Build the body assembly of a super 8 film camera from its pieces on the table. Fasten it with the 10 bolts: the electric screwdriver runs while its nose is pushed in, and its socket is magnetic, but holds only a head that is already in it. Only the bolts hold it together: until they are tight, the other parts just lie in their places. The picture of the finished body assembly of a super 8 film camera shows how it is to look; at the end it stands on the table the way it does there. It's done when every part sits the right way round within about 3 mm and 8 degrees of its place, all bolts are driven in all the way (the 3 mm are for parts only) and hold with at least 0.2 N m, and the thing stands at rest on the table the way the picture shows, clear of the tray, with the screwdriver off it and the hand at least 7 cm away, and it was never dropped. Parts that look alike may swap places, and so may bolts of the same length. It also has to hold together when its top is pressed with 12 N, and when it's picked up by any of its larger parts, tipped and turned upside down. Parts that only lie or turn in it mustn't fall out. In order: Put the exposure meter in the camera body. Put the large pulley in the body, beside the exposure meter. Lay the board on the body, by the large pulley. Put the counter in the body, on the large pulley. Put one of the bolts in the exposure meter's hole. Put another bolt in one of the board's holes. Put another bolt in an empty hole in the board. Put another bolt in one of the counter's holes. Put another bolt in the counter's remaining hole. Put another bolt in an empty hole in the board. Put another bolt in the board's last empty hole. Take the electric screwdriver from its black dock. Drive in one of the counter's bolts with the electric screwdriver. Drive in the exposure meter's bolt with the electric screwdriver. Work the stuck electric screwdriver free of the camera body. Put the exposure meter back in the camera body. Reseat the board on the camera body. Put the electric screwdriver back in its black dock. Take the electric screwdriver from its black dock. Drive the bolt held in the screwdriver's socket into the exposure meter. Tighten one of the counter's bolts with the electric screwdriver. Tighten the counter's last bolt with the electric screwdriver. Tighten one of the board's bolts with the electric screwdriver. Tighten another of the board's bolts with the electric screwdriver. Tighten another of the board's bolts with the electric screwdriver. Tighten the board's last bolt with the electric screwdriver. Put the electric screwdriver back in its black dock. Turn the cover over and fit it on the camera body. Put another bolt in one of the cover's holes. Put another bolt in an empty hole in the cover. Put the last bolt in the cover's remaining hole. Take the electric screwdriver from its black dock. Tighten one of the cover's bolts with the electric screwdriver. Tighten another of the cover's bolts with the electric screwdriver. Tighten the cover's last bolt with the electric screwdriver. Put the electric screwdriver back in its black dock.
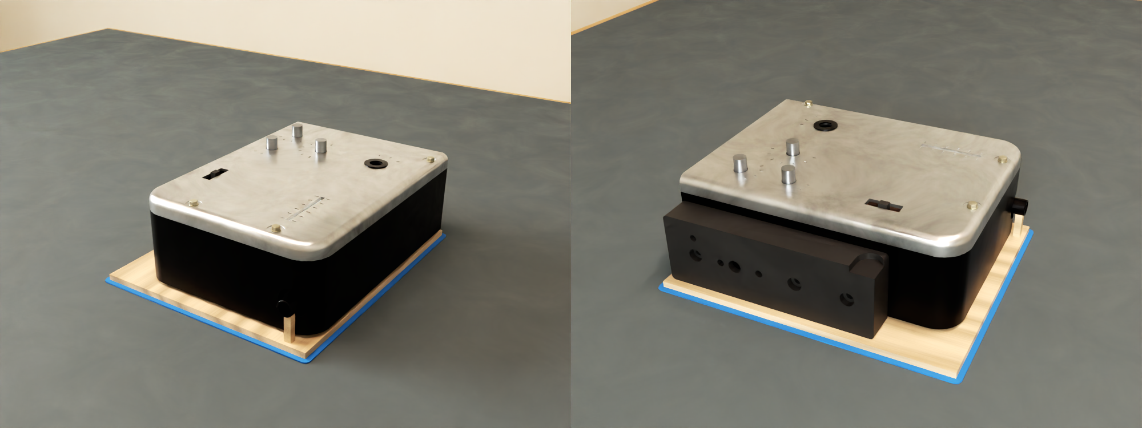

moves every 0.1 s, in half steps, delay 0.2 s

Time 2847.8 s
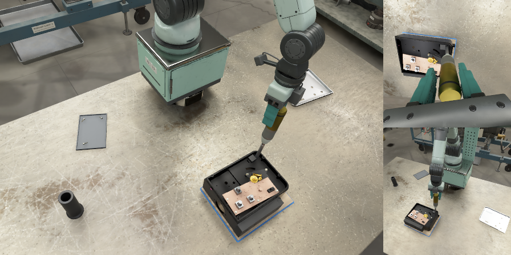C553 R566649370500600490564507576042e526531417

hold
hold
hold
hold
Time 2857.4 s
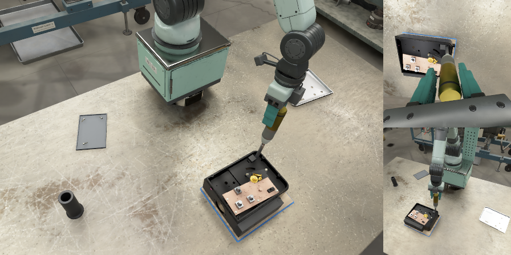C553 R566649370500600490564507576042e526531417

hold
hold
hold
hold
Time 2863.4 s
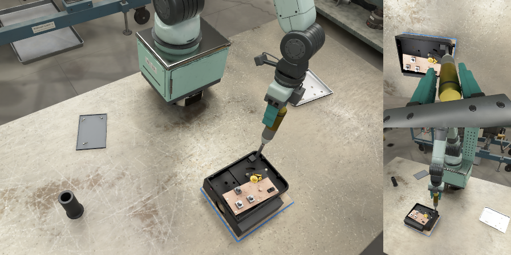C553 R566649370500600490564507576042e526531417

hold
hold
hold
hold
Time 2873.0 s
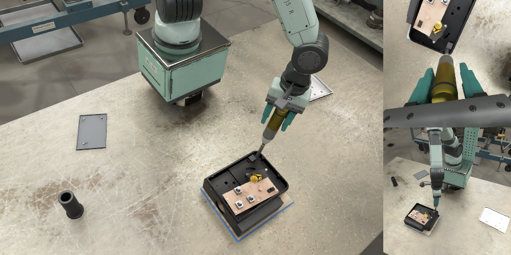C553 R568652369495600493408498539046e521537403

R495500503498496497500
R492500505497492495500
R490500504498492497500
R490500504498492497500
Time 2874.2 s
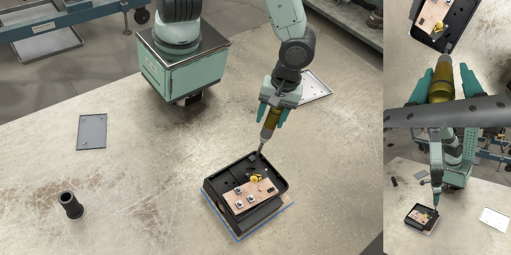C553 R565652371501599490405504531047e517534406

hold
hold
hold
hold
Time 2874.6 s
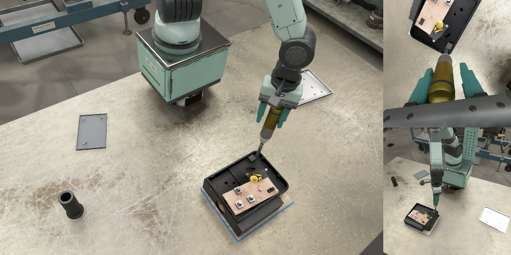C553 R565652371501599490405504531047e517534406

hold
hold
hold
hold
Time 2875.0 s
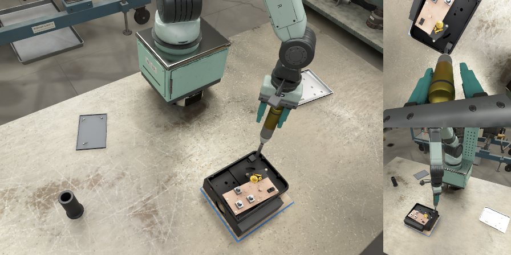C553 R565652371501599490405504531047e517534406

hold
hold
hold
R498502501
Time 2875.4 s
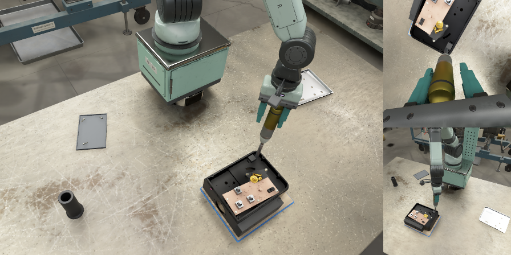C553 R565652371501599490405504531047e517534406

hold
R497502499500490500500
R494502499500478500500
R493502500501470497500
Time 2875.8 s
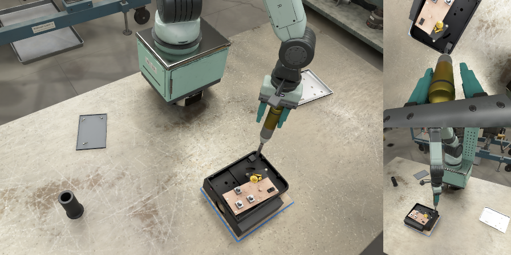C553 R565652371501599490405504530047e517534406

R492502498501468497500
R492502498499470498500
R493500500500470500500
R494500499500478500500
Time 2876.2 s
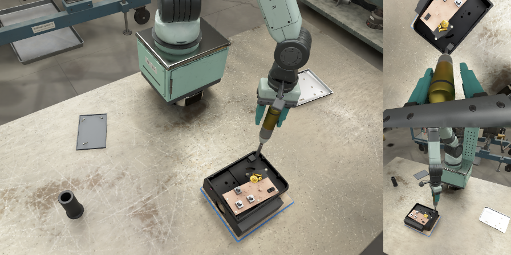C553 R564652370504599490401505509047e514534404

hold
hold
hold
hold
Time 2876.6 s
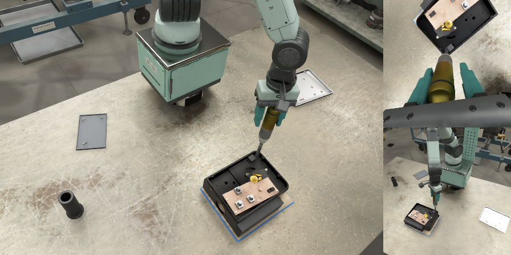C553 R563652370505599491400505496047e512534403

hold
hold
hold
hold
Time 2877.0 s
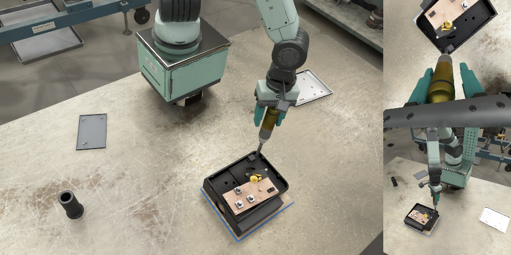C553 R563652370505599491400505496047e512534403

hold
hold
hold
hold
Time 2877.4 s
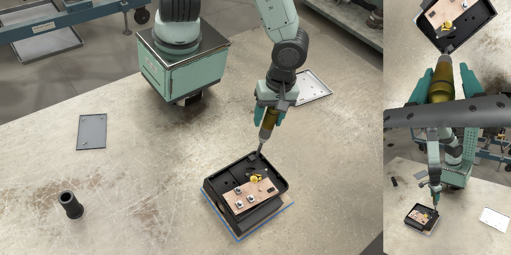C553 R563652370505599491400505496047e512534403

hold
hold
hold
hold
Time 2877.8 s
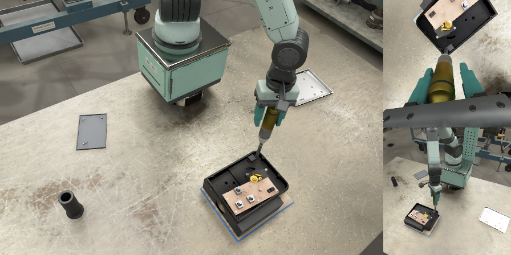C553 R563652370505599491400505496047e512534403

hold
hold
hold
R499500498502490499500
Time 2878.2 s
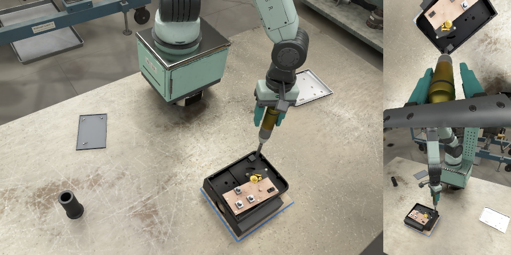C553 R563652370505599491400505496047e512534403

R496500498502480499500
R496500498499476498500
R496502498499476498500
R497500495500474500500
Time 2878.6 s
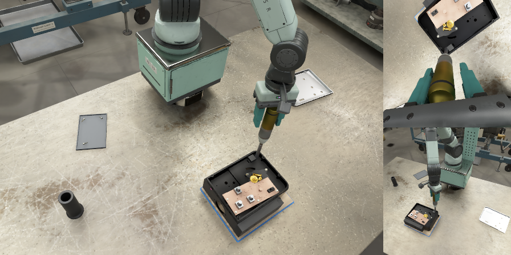C553 R563652370506599492401505487047e510535402

R495500496500476500500
R499500498500484500500
hold
hold
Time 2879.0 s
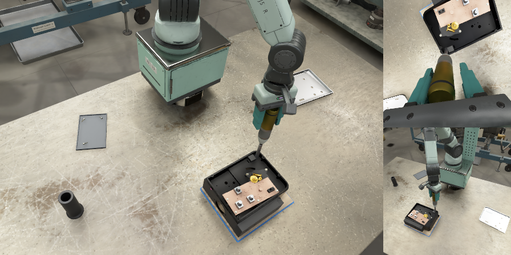C553 R562652369507599492405505470047e508535401

hold
R497500499
hold
hold
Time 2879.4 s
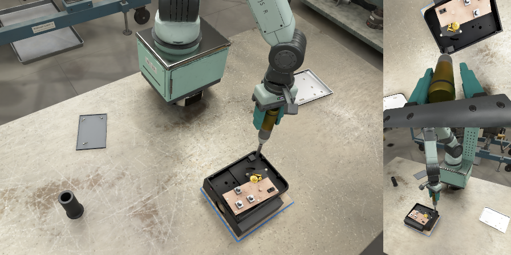C553 R562652369507599492405504469047e508536400

hold
hold
hold
hold
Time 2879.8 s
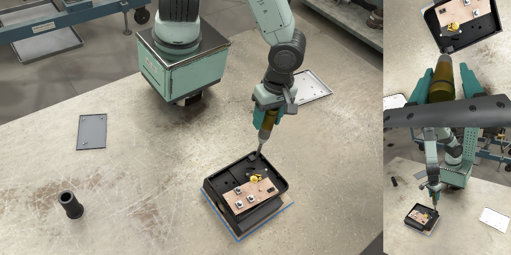C553 R562652369507599492405504469047e508536400

hold
hold
hold
hold
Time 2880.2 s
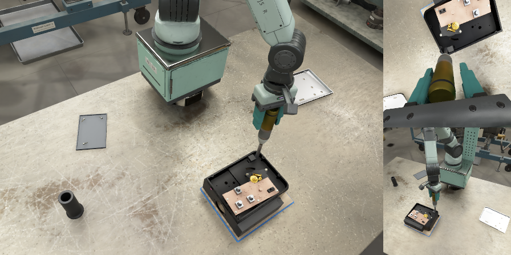C553 R562652369507599492405504469047e508536400

hold
hold
hold
hold
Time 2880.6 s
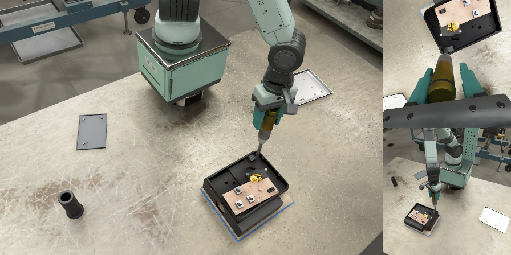C553 R562652369507599492405504469047e508536400

hold
R503500501
R506500501498500501500
R509500504498500504500
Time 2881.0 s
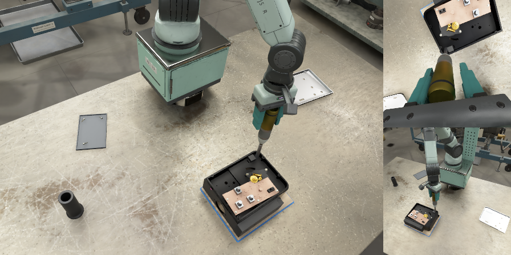C553 R562652369507599493405504469047e508536400

R512500504499500506500
R508500502
R506500501
hold
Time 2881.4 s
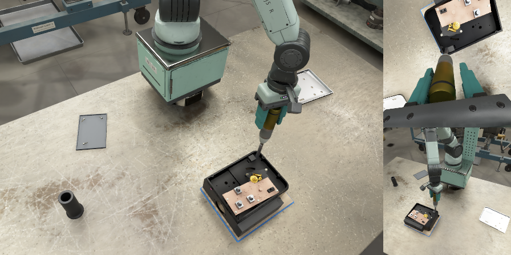C553 R564652370504600492405502469046e510536401

hold
hold
hold
hold
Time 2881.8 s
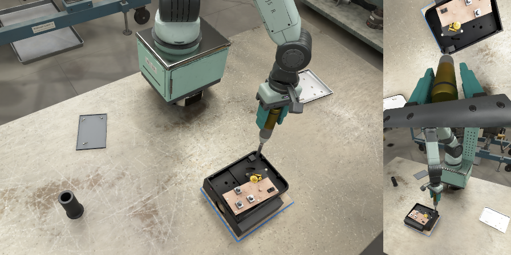C553 R564652370504600492405502469046e511536401

hold
hold
hold
hold
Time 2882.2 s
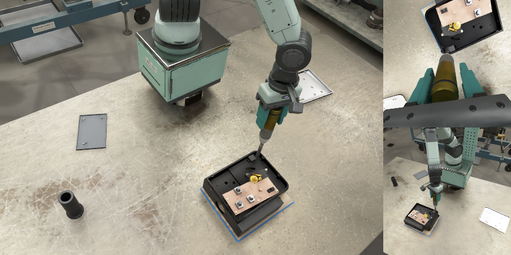C553 R564652370504600492405502469046e510536401

hold
hold
hold
hold
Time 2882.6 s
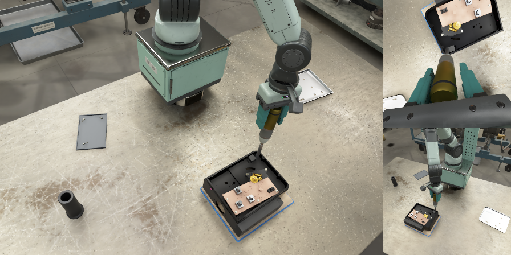C553 R564652370504600492405502469046e510536401

hold
hold
hold
hold
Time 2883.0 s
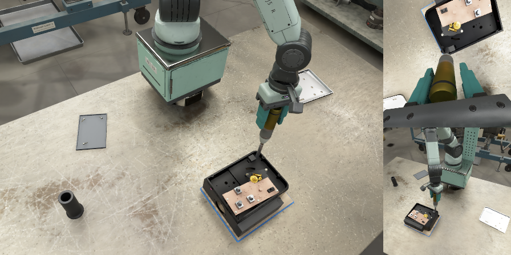C553 R564652370504600492405502469046e510536401

hold
hold
hold
hold
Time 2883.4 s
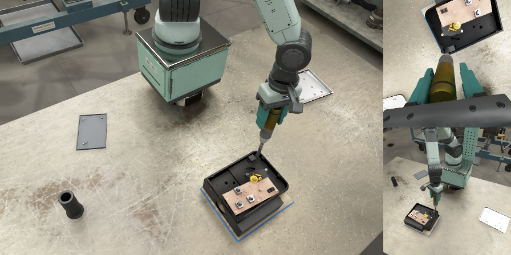C553 R564652370504600492405502469046e510536401

hold
hold
hold
hold
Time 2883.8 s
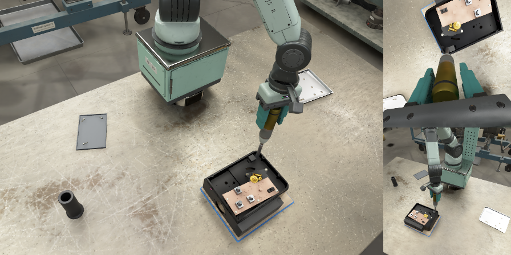C553 R564652370504600492405502469046e510536401

hold
hold
hold
hold
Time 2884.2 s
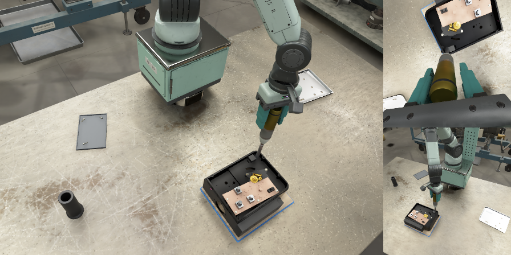C553 R564652370504600492405502469046e510536401

hold
hold
hold
hold
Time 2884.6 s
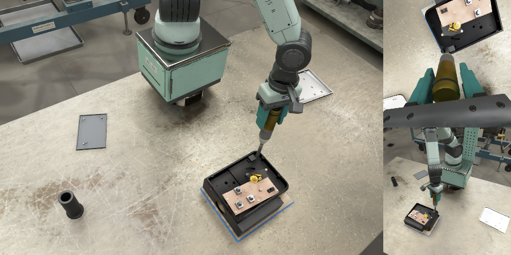C553 R564652370504600492405502469046e510536401

hold
hold
hold
hold
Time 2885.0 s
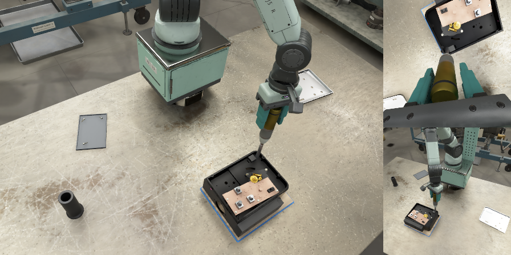C553 R564652370504600492405502469046e510536401

hold
hold
hold
hold
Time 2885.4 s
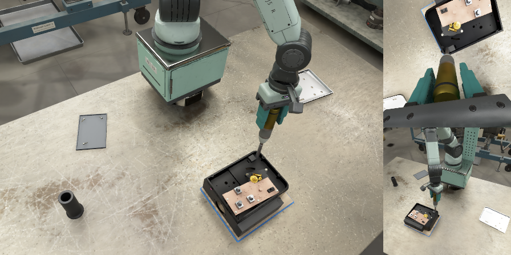C553 R564652370504600492405502469046e510536401

hold
hold
hold
hold
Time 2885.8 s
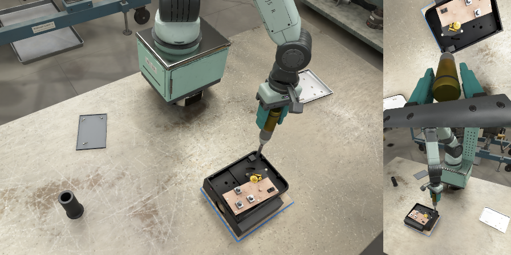C553 R564652370504600492405502469046e510536401

hold
hold
hold
hold
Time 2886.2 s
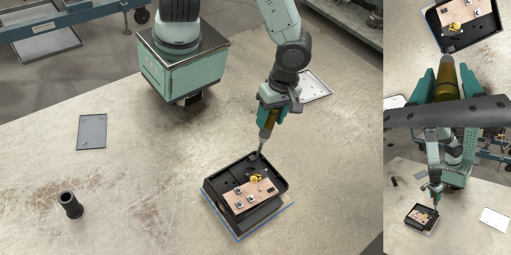C553 R564652370504600492405502469046e510536401

hold
hold
hold
hold
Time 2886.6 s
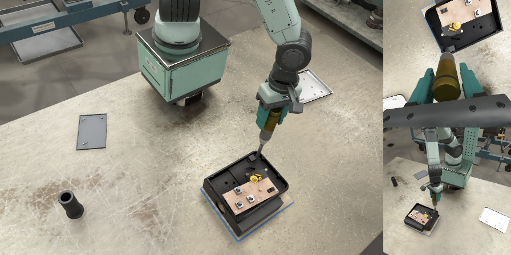C553 R564652370504600492405502469046e510536401

hold
hold
hold
hold
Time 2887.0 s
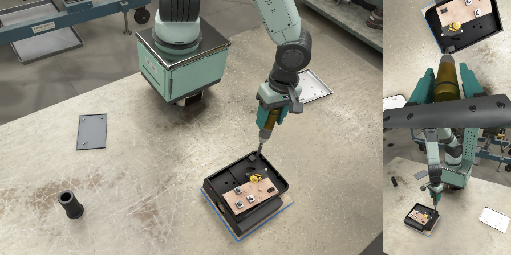C553 R564652370504600492405502469046e510536401

hold
hold
hold
hold
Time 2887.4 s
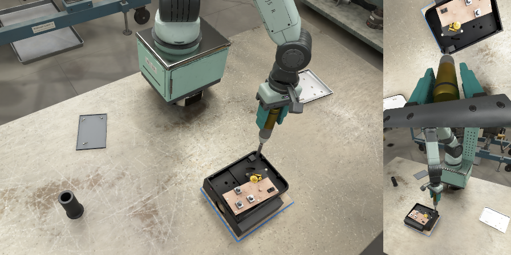C553 R564652370504600492405502469046e510536401

hold
hold
hold
hold
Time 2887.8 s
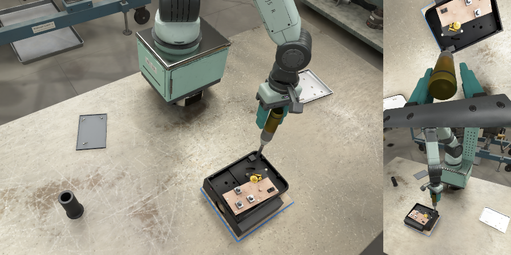C553 R564652370504600492405502469046e510536401

hold
hold
hold
hold
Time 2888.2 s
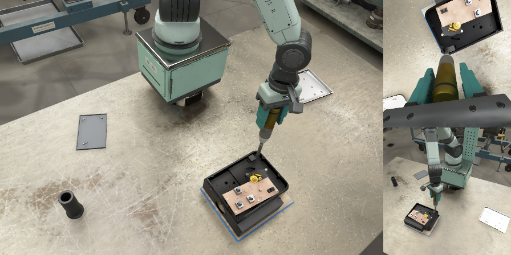C553 R564652370504600492405502469046e510536401

hold
hold
hold
hold
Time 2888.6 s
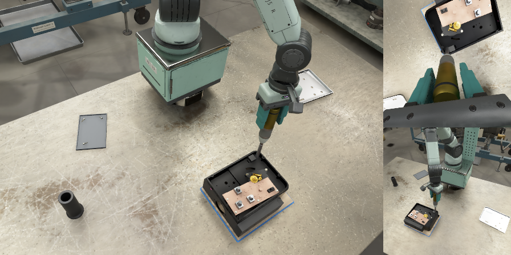C553 R564652370504600492405502469046e510536401

hold
hold
hold
hold
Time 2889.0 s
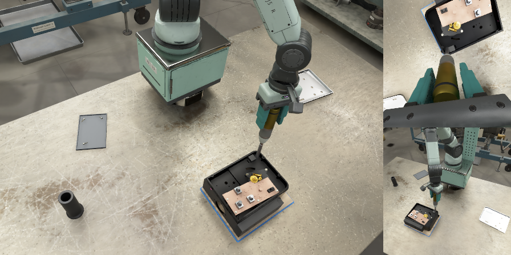C553 R564652370504600492405502469046e510536401

hold
hold
hold
hold
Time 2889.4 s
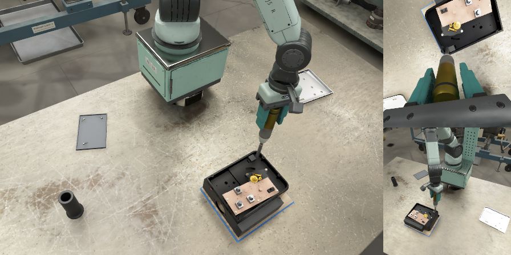C553 R564652370504600492405502469046e510536401

hold
hold
hold
hold
